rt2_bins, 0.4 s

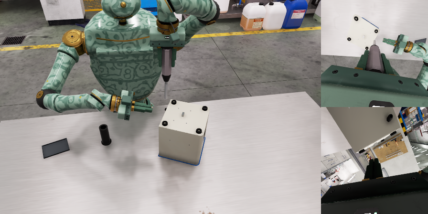R 507 102 1001, 9 98 -20, -95 14 28, 2. L 510 168 1214, -1 0 -100, -9 -100 0, 33. Base. Camera 1255 89 1667, -75 6 -66, 8 100 0

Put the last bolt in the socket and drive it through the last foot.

0 131 168 142 142 77 133 255 128 128 128 128 128 128 201 128 128 128
